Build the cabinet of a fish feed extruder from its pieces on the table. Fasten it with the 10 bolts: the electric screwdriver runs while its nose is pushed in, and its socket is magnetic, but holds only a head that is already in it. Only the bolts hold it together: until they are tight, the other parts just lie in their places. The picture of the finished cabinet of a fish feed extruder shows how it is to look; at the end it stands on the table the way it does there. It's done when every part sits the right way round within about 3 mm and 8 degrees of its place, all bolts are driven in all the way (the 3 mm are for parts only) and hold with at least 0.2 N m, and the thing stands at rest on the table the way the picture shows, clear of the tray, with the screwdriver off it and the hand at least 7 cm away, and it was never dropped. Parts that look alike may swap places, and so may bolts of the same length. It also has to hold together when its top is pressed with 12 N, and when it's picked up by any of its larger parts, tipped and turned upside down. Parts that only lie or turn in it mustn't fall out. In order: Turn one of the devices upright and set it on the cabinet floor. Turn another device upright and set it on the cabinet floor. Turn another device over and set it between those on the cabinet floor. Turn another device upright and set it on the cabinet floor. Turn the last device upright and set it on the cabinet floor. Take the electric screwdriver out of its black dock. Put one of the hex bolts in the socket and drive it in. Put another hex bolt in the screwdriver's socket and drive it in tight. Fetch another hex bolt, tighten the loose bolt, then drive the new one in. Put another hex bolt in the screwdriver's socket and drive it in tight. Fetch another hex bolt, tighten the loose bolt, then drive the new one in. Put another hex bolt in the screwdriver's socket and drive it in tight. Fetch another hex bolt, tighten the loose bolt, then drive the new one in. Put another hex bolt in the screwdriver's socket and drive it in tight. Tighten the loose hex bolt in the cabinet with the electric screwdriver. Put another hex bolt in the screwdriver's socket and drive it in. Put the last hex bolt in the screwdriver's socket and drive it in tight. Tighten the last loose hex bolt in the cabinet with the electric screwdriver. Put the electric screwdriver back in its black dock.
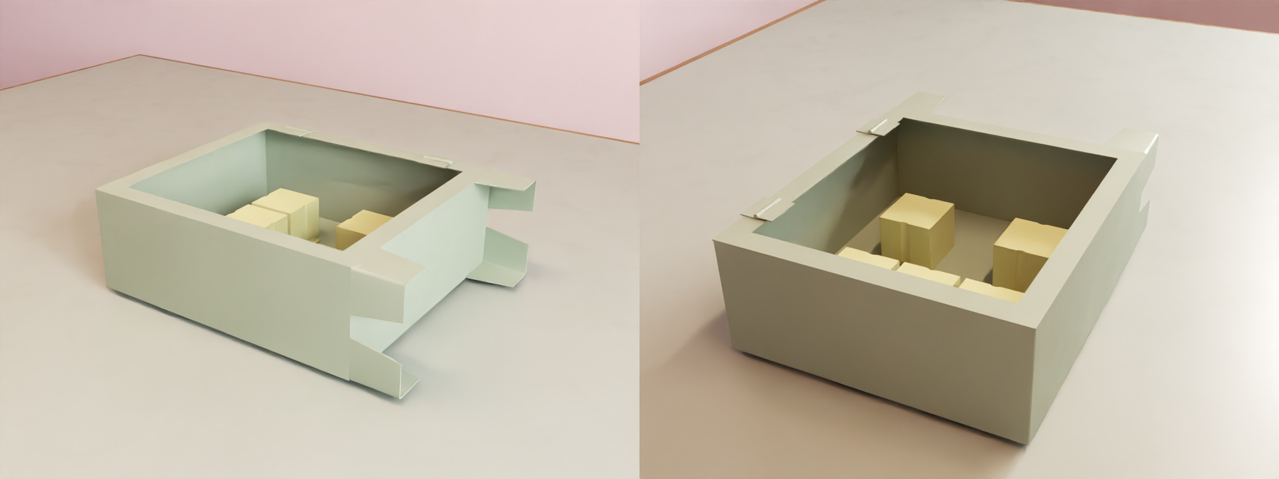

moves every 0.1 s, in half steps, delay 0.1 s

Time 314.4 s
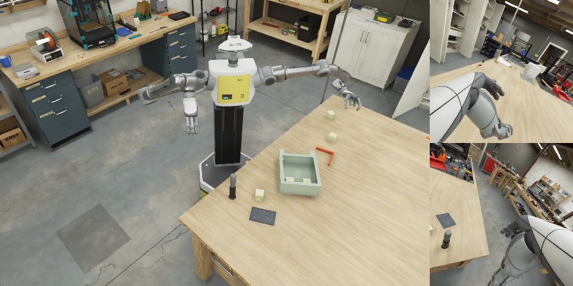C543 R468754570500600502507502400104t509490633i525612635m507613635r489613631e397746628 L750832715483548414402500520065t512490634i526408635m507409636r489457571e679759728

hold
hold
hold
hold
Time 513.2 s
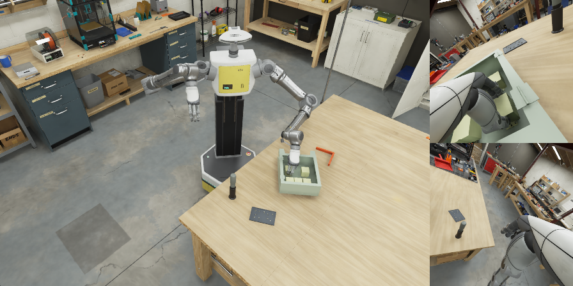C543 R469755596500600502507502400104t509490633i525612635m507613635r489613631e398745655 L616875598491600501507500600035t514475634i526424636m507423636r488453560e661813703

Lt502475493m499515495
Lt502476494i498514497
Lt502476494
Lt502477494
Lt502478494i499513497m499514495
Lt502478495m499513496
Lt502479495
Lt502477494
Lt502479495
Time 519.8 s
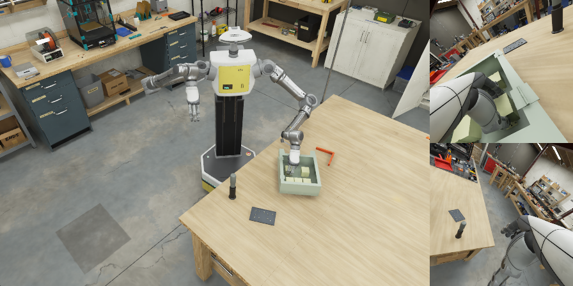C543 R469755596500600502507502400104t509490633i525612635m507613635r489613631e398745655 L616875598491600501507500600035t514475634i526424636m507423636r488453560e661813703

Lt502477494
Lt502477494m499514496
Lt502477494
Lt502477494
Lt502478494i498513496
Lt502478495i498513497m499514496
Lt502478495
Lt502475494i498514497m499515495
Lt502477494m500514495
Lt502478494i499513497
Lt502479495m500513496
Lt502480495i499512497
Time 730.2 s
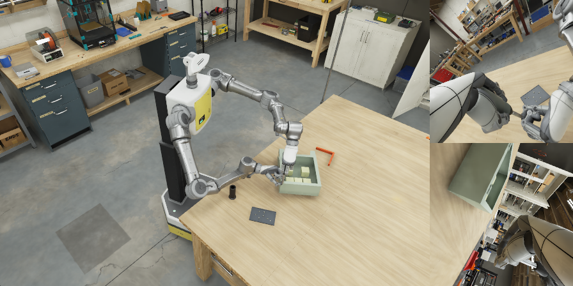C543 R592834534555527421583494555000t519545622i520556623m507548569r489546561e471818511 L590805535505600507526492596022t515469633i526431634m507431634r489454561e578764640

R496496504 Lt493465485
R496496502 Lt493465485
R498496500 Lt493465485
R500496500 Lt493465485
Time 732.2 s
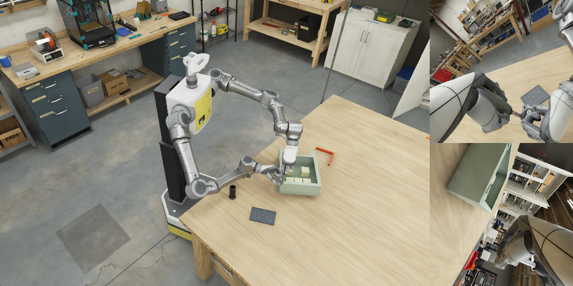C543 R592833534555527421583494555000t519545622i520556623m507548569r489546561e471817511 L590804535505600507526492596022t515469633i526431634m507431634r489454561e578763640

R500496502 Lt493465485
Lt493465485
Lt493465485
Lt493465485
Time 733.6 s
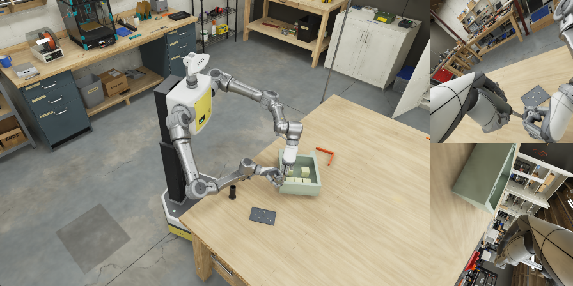C543 R592837534555527421583494555000t519545622i520555622m507548568r489546561e470819512 L590804535505600507526492596022t515469633i526431634m507431634r489454561e578764640

Lt493465485
Lt493465485
Lt493465485
Lt493465485
Lt493465485
R500496504 Lt493465485
R502496508 Lt493465485
R503498514 Lt493465485
R507500524 Lt493465485
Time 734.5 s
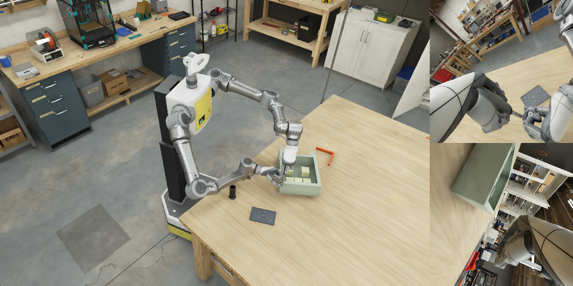C543 R592837534555527421583494555000t519545622i520555622m507548568r489546561e471819512 L590804535505600507526492596022t515469633i526431634m507431634r489454561e578764640

R511502530 Lt493465485
R515500535 Lt493465485
R515500535 Lt493465485
R513500529 Lt493465485
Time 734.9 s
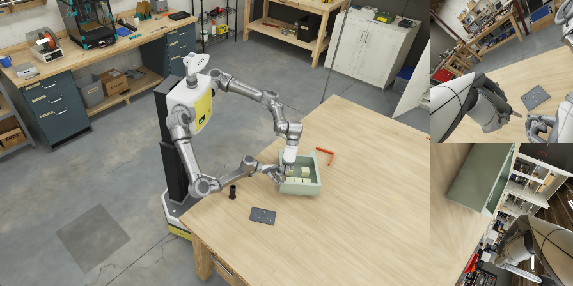C543 R595838540555527421583494555000t519545622i520555622m507548568r489546561e474821515 L590804535505600507526492596022t515469633i526431634m507431634r489454561e578764640

R509500524 Lt493465485
Lt493465485
R500498508 Lt493465485
Lt493465485
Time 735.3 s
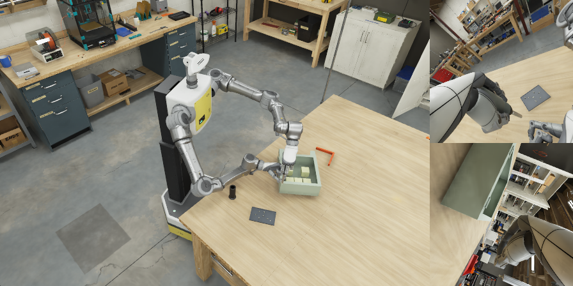C543 R597838544555527421583494555000t519545622i520555622m507548568r489546561e477822518 L590804535505600507526492596022t515469633i526431634m507431634r489454561e578764640

Lt493465485
Lt493465485
Lt493465485
Lt493465485
Lt493465485
Lt493465485
Lt493465485
Lt493465485
Lt493465485
Lt493465485
Lt493465485
Lt493465485
Lt493465485
Lt493465485
Lt493465485
Lt493465485
Lt493465485
Lt493465485
Lt493465485
Lt493465485
Lt493465486
Lt493465486
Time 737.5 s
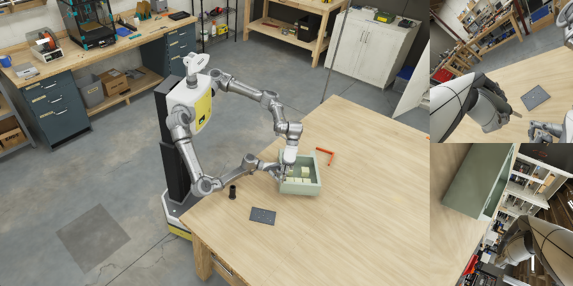C543 R597838544555527421583494555000t519545622i520555622m507548568r489546561e477822518 L590804535505600507526492596022t515469633i526431634m507431634r489454561e578764640

Lt493465485
Lt493465485
Lt493465485
Lt493465485
Lt493465485
Lt493465485
Lt493465485
Lt493465485
Lt493465485
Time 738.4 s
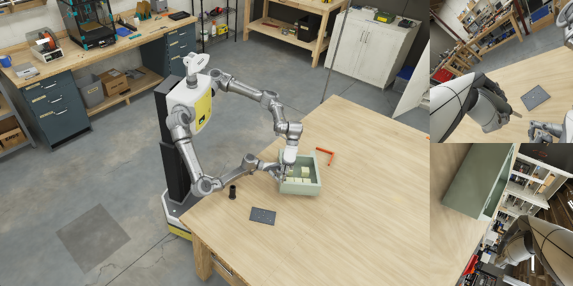C543 R597838544555527421583494555000t519545622i520555622m507548568r489546561e477822518 L590804535505600507526492596022t515469633i526431634m507431634r489454561e578764640

Lt493465485
Lt493465485
Lt493465485
Lt493465485
Lt493465485
Lt493465485
Lt493465485
Lt493465485
Lt493465485
Lt493465485
Lt493465485
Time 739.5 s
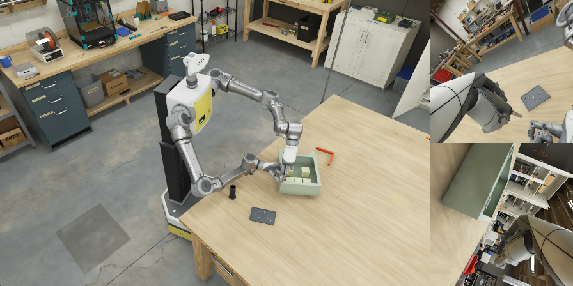C543 R597838544555527421583494555000t519545622i520555622m507548568r489546561e477822518 L590804535505600507526492596022t515469633i526431634m507431634r489454561e578764640

Lt493465485
Lt493465485
Lt493465485
Lt493465485
Lt493465485
Lt493465485
Lt493465485
Lt493465485
Lt493465485
Lt493465485
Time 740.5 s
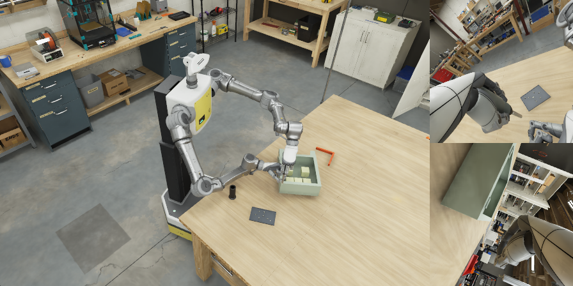C543 R597838544555527421583494555000t519545622i520555622m507548568r489546561e477822518 L590804535505600507526492596022t515469633i526431634m507431634r489454561e578764640

Lt493465485
Lt493465485
Lt493465485
Lt493465485
Lt493465485
Lt493465485
Lt493465485
Lt493465485
Lt493465485
Lt493465485
Lt493465485
Lt493465485
Lt493465485
Lt493465485
Lt493465485
Lt493465485
Lt493465485
Lt493465485
Lt493465485
Lt493465485
Lt493465485
Lt493465485
Lt493465485
Lt493465485
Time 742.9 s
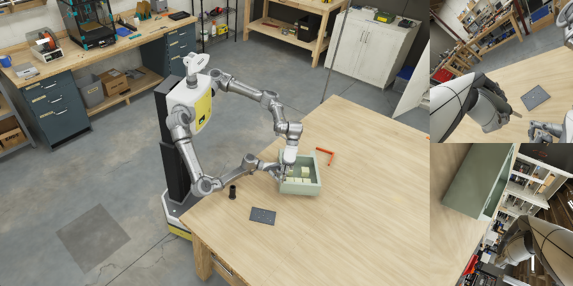C543 R597838544555527421583494555000t519545622i520555622m507548568r489546561e477822518 L590804535505600507526492596022t515469633i526431634m507431634r489454561e578764640

Lt493465485
Lt493465485
Lt493465485
Lt493465485
Lt493465485
Lt493465485
Lt493465485
Lt493465485
Lt493465485
Lt493465485
Lt493465485
Lt493465485
Lt493465485
Lt493465485
Lt493465485
Lt493465485
Lt493465485
Lt493465485
Lt493465485
Lt493465485
Lt493465485
Lt493465485
Lt493465485
Lt493465485
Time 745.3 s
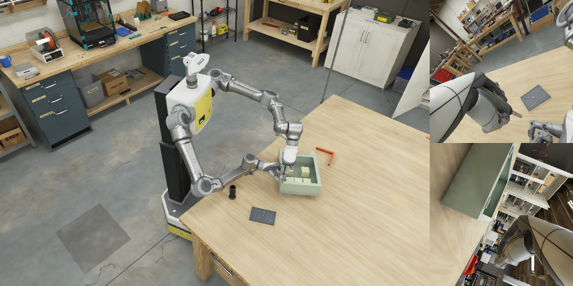C543 R597838544555527421583494555000t519545622i520555622m507548568r489546561e477822518 L590804535505600507526492596022t515469633i526431634m507431634r489454561e578764640

Lt493465485
Lt493465485
Lt493465485
Lt493465485
Lt493465485
Lt493465485
Lt493465485
Lt493465485
Lt493465485
Lt493465485
Lt493465485
Lt493465485
Lt493465485
Lt493465485
R500498500 L498494504t493465485
R498500492498502506500 L498484504t493465485
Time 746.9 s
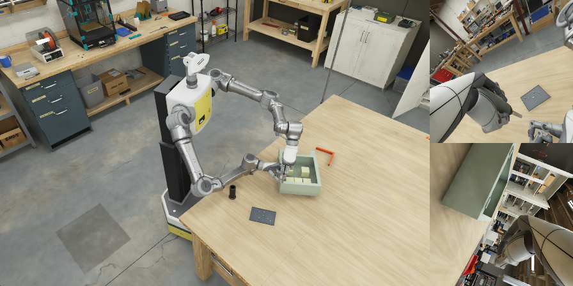C543 R597838544555527421583494555000t519545622i520555622m507548568r489546561e477822518 L590804535505600507526492596022t515469633i526431634m507431634r489454561e578764640

R499502478496506512500t500503499i500498500 L498472504t493465485
R498506460493508522500i500497499m500500501e519470481 L498456504t493465485
R498512444493510532500t500503499 L498446504t493465485
R497516426490512544500t500504498 L502440506t493465485
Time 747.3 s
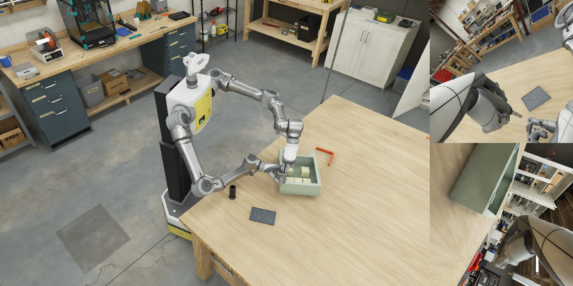C543 R597839540551528419585500553000t519545622i520555622m507548568r489546561e479820516 L590801535505600507527492596022t515469633i526431634m507431634r489454561e578761640

R493520416490512552500t500504498r500500501 L509446512t493465485
R487522415494510556500t500502499i500499500m499500502r500499503 L523468523t493465485
R479522421498508558500t500499500i500503501m499499508r500498507 L535496535t493465485
R471522427500504560500t499496500i499506501m500499506r500497508e527430471 L548524546t493465485
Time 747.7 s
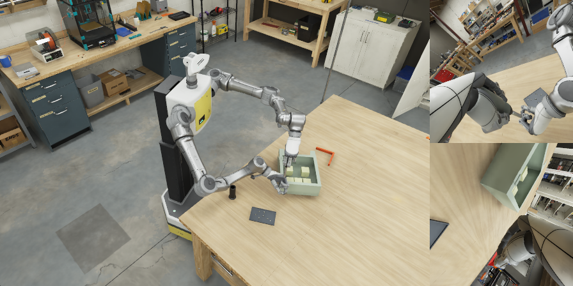C543 R595845521532537413582534545000t519545622i520555622m507548570r489546563e484808510 L592790537505600506527493596022t515469633i526431634m507431634r489454561e579756641

R465520432504500560500t499497500i499504501m500500503r500499506 L556542552t493465485
R458518442510498558500t499497500i499503500m500500502r500500503 L560554555t493465485
R454520456516494557500t500498500m500500502 L560558555t493465485
R449520466522490555500m500500502 L562558555t493465485e507526522
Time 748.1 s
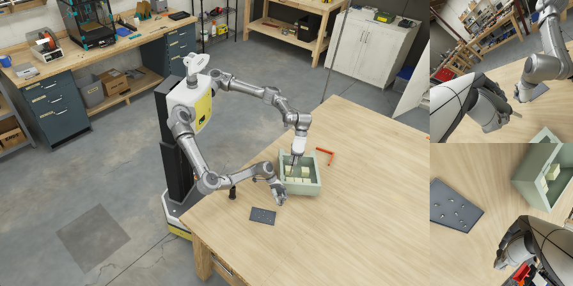C543 R588851506514548413561565545000t518542622i519560624m507547576r489543571e487795504 L604799546505600506527493596022t515469633i526431634m507431634r489454561e582761648

R449520476526488551500t500499500i500501500m500500502 L560558553t493465485
R451520486530484547500m500500502 L560556553t493465485
R452522498536482544500t500499500i500501500m500500502 L552558548t493465485
R456522508540480538500 L546560540502500498500t493465485
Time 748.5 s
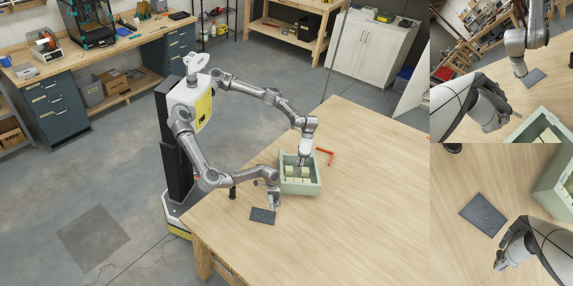C543 R577857501501564423530573561000t518540622i519562623m507547579r489543571e488786501 L617812556504600506527493596022t515469633i526431634m507431634r489454561e584767654

R457522518545478532500t500499500 L535564531t493465485
R463524528547478526500 L521564519t493465485
R470522537549478520500t500499500i500501500 L510564510t493465485
R480522543554476512500 L502564506t493465485
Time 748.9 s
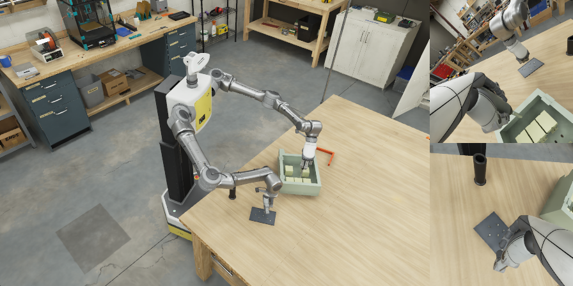C543 R569863505495583445503555583000t518539622i519562624m507547580r489543571e489785501 L625826562505600507527492596022t515469633i526431634m507431634r489454561e583773654

R488524546554478506500 L500560504t493465485
R494528546550480502500 L500556504t493465485
R496530542544482498500 L498550504t493465485
R499530534534488495500 L496540506t493465485e489514482
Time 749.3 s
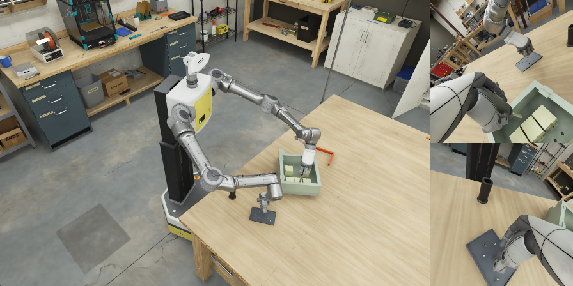C543 R566868514496596474487526596000t518539622i519563624m507547580r489543571e491790504 L626838563505600507527492596022t515469633i526431634m507431634r489454561e580779651

R499526526524492497500 L496528506t493465485
R499522516514496499500 L496516506t493465485
R498514508506498498500 L494508504t493465485
L496502504t493465485
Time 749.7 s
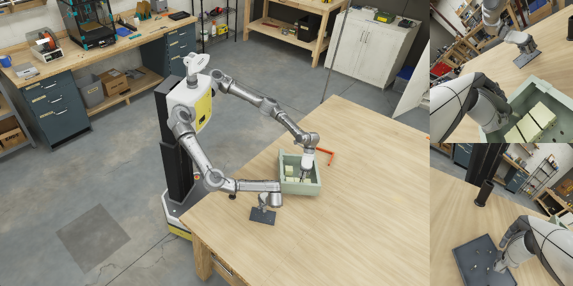C543 R566874521499600496479504598000t518539622i519563624m507547580r489543571e494796508 L626846563505600507527491596022t515469633i526431634m507431634r489454561e579782649

R498500504 Lt493465485
L496494504t493465485
Lt493465485
Lt493465485
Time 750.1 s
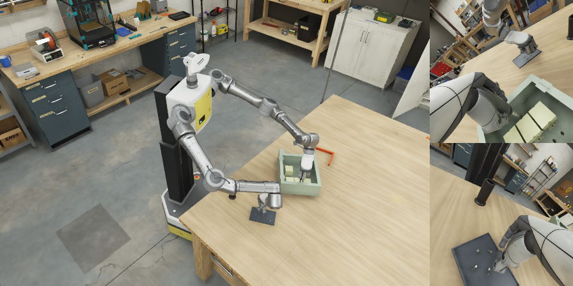C543 R566876521500600498478502598000t518539622i519563624m507547580r489543571e494796509 L626848562505600507527492596022t515469633i526431634m507431634r489454561e578783649

Lt493465485
Lt493465485
Lt493465485
Lt493465485
Lt493465485
Lt493465485
Lt493465485
Lt493465485
Lt493465485
Lt493465485
Lt493465485
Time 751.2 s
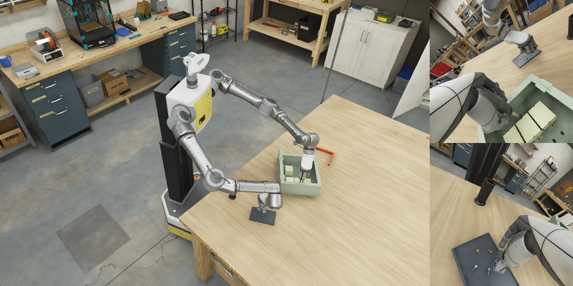C543 R566876521500600497478503598000t518539622i519563624m507547580r489543571e494796509 L626848563505600507527491596022t515469633i526431634m507431634r489454561e578783649

Lt493465485
Lt493465485
Lt493465485
Lt493465485
Lt493465485
Lt493465485
Lt493465485
Lt493465485
Lt493465485
Lt493465485
Lt493465485
Lt493465485
Lt493465485
Lt493465485
Lt493465485
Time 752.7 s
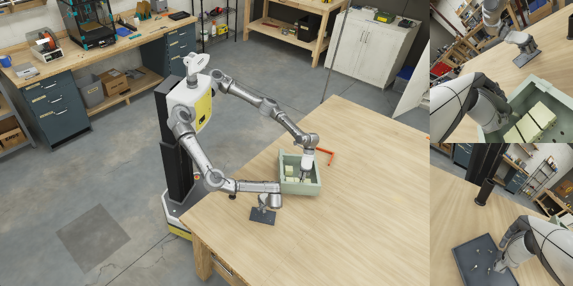C543 R566876521500600497478503598000t518539622i519563624m507547580r489543571e494796509 L626848563505600507527491596022t515469633i526431634m507431634r489454561e578783649

Lt493465485
Lt493465485
Lt493465485
Lt493465485
Lt493465485
Lt493465485
Lt493465485
Lt493465485
Lt493465485
Lt493465485
Lt493465485
Lt493465485
Lt493465485
Lt493465485
Lt493465485
Lt493465485
Lt493465485
Lt493465485
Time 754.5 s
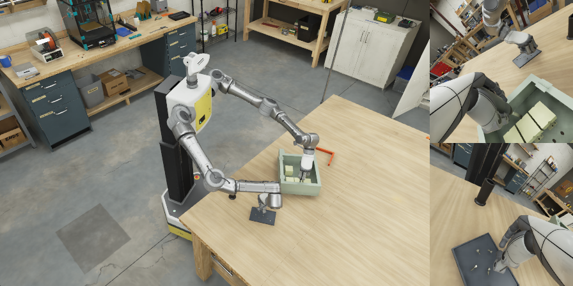C543 R566876521500600497478503598000t518539622i519563624m507547580r489543571e494796509 L626848563505600507527491596022t515469633i526431634m507431634r489454561e578783649

Lt493465485
Lt493465485
Lt493465485
Lt493465485
Lt493465485
Lt493465485
Lt493465485
Lt493465485
Lt493465485
Lt493465485
Lt493465485
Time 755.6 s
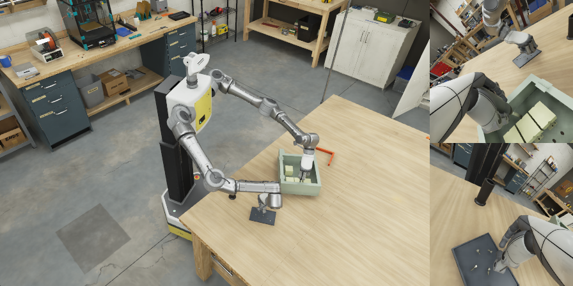C543 R566876521500600497478503598000t518539622i519563624m507547580r489543571e494796509 L626848563505600507527491596022t515469633i526431634m507431634r489454561e578783649

Lt493465485
Lt493465485
Lt493465485
Lt493465485
Lt493465485
Lt493465485
Lt493465485
Lt493465485
Lt493465485
Lt493465485
Lt493465485
Lt493465485
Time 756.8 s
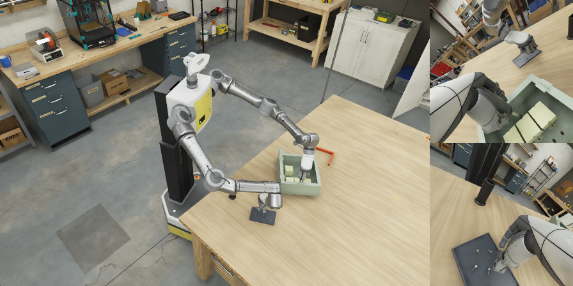C543 R566876521500600497478503598000t518539622i519563624m507547580r489543571e494796509 L626848563505600507527491596022t515469633i526431634m507431634r489454561e578783649

Lt493465485
Lt493465485
Lt493465485
Lt493465485
Lt493465485
Lt493465485
Lt493465485
Lt493465485
Lt493465485
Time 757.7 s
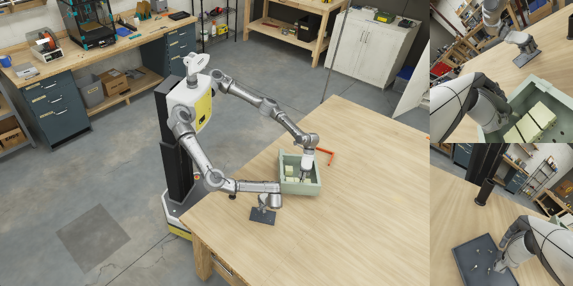C543 R566876521500600497478503598000t518539622i519563624m507547580r489543571e494796509 L626848563505600507527491596022t515469633i526431634m507431634r489454561e578783649

Lt493465485
Lt493465485
Lt493465485
Lt493465485
Lt493465485
Lt493465485
Lt493465485
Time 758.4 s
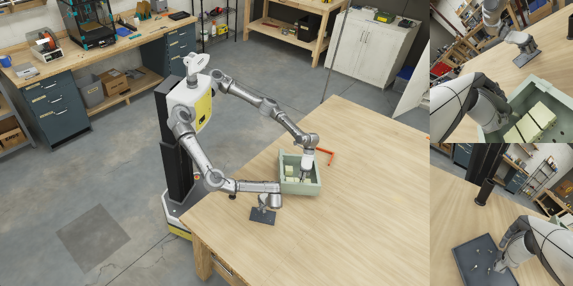C543 R566876521500600497478503598000t518539622i519563624m507547580r489543571e494796509 L626848563505600507527491596022t515469633i526431634m507431634r489454561e578783649

Lt493465485
Lt493465485
R496500502 L496496508t493465485
R492508502 L496500512t493465485
R486518499 L495504516t493465485
R482526501 L493506514t493465485
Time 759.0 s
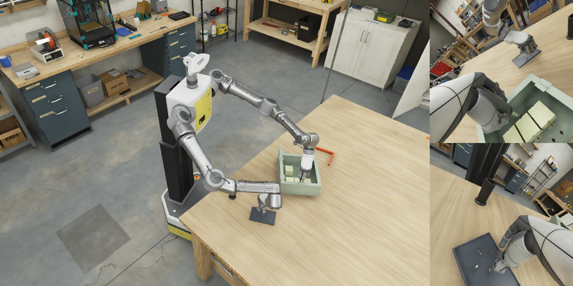C543 R566877521500600497478503598000t518539622i519563624m507547580r489543571e493797509 L626848563505600507527491596022t515469633i526431634m507431634r489454561e579783650

R484526501 L496506510t493465485
R490518502 L496504506t493465485
R494510500 Lt493465485
R496508502 L496498504t493465485
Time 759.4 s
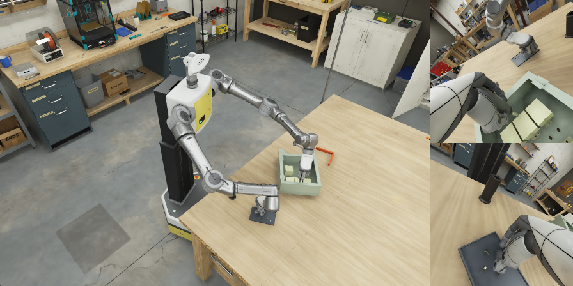C543 R563882521500600498478502598000t518539622i519563624m507547580r489543571e492800509 L626850565505600507527492596022t515469633i526431634m507431634r489454561e579785651

R498506502 Lt493465485
L496496506t493465485
Ri499501501 L496496506t493465485
Lt493465485
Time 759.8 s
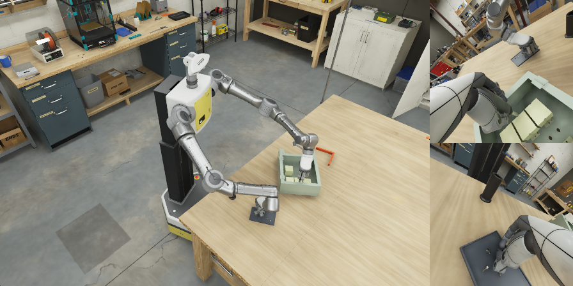C543 R563883520500600498478502598000t518539622i519563623m507547580r489543571e492800510 L626851565505600507527492596022t515469633i526431634m507431634r489454561e579785651

Ri499501502 L496496504t493465486
Rt500499501 L494496504t493465486
Lt493465485
Ri499502502 L496496502t493465485
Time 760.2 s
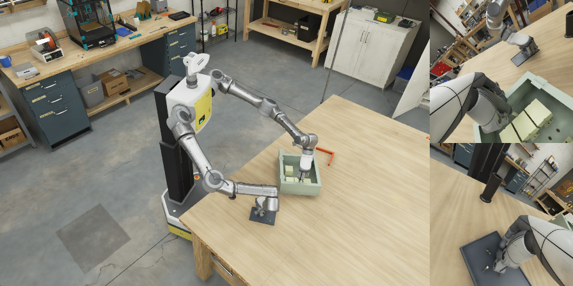C543 R563883520500600498478502598000t518538622i519562623m507547580r489543571e493800510 L626851565505600507527492596022t515469633i526431634m507431634r489454561e579785651

Lt493465485
Ri499502502 L498496502t493465485
Lt493465485
Rt500499500 L500496504t493465485
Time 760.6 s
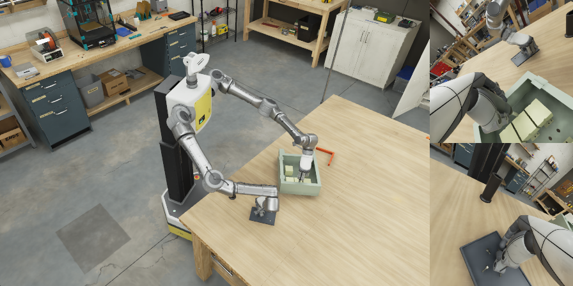C543 R563883520500600498478502598000t518538622i519562623m507547580r489543571e493800510 L626851564505600507527492596022t515469633i526431634m507431634r489454561e578785651

Ri499503502 L500498506t493465485
L498498508t493465485
Lt493465485
Ri499503503 L496498506t493465486
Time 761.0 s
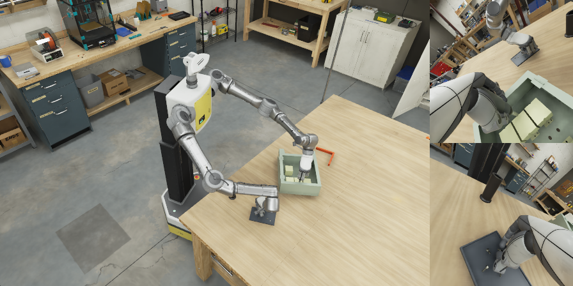C543 R563883520500600498478502598001t518538622i519563623m507547580r489543571e493800510 L626851565505600507527492596022t515469633i526431634m507431634r489454561e578785651

Lt493465486
Rt500501500 L496498504t493465486
L498498502t493466486
Lt493465485
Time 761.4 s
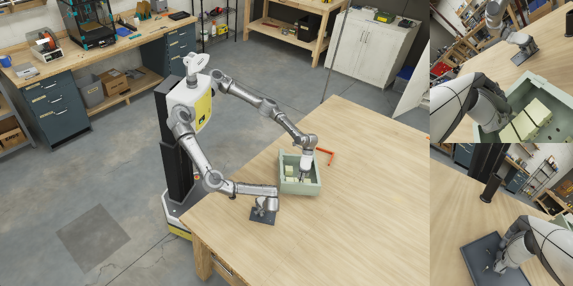C543 R563883520500600498478502598001t518538622i519563624m507547580r489543571e493800510 L626852565505600507527492596022t515469633i527431634m507431634r489454561e578786651

Ri499504502 Lt493465485
Lt493465485
L496496504t493465485
Lt493465485
Lt493465485
Lt493465485
Ri500501501 L498498504t493465485
R498502504t500504499i500497499m500500499r500500499 L498500504t493465485
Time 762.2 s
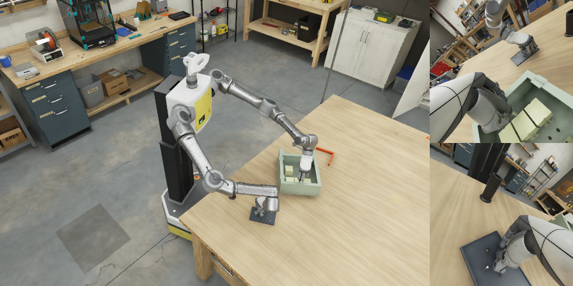C543 R563883520500600498478502598000t518538622i519563623m507547580r489543571e493800510 L626852565505600507527492596022t515469633i526431634m507431634r489454561e578785650

Rt501505498i501496498m500500497r500500497 L496504504t493465485
Rt501505498i501496498m500500496 L496508504t493465485
Rt500503499i500497499m500500496r500500497 L496510504t493465485
Rt500502500i500498500m500500497r500500497 L496508506t493465485
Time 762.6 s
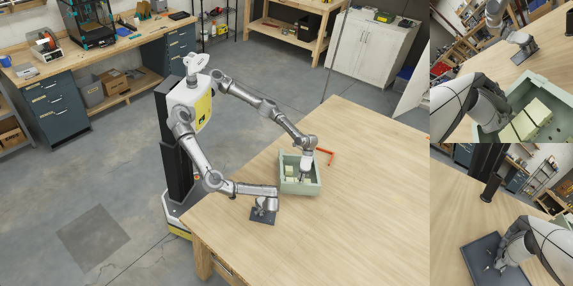C543 R563884520500600497478503598000t519543621i520559621m507547576r489543568e493800510 L626853564505600507527492596022t515469633i526431634m507431634r489454561e578786650

Rt500502500m500500497r500500497 Lt493465485
Rt500502500i500498500m500500497r500501497 Lt493465485
Rt500502500m500500497r500501497 Lt493465485
Ri500498500m500500497r500501497 Lt493465485
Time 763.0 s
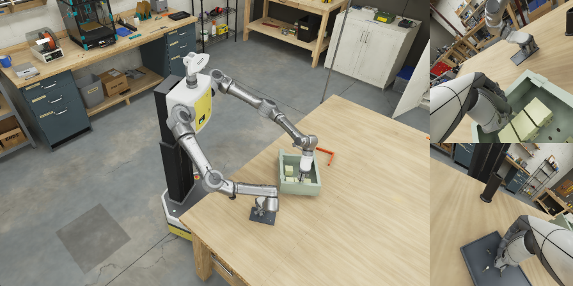C543 R563884521500600497478503598000t519545621i520557622m507547572r489544564e493800510 L626853564505600507527492596022t515469633i526431634m507431634r489454561e577786649

Rt500503499m500501498r500501498 Lt493465485
Rt500503499i500497499m500501498 Lt493465485
Rt500503499r500501499 Lt493465485
Rt500503499 Lt493465485
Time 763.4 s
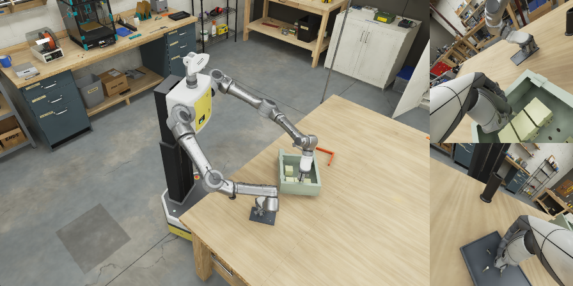C543 R563884521500600497478503598000t519545621i520557622m507548569r489545562e493800510 L626853564505600507527492596022t515469633i526431634m507431634r489454561e577786649

Rt500503499 Lt493465485
Rt500503499 Lt493465485
Rt500503499 L496500504t493465485
Rt500503499 L496492504t493465485
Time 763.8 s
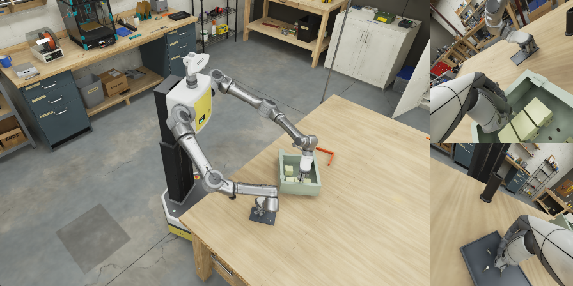C543 R563884520500600497478503598000t519545621i520557622m507548569r489546561e493800510 L626853564505600507527492596022t515469633i526431634m507431634r489454561e577786649

Rt500503499 L496486506t493465485
Rt500503499 L496484506t493465485
Rt500503499 L496480504t493465485
Rt500503499m500500501r500500501 Lt493465485
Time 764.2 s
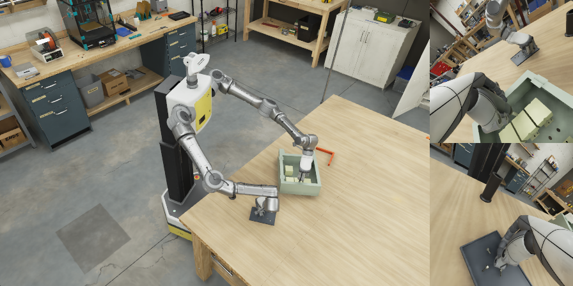C543 R563884520500600497478503598000t519545621i520557622m507548569r489546561e492800510 L626851565505600507527492596022t515469633i526431634m507431634r489454561e578786651

R498496502t500503499 Lt493465485
R498494504t500503499 Lt493465485
R498490504t500503499 Lt493465485
R498488504 Lt493465485
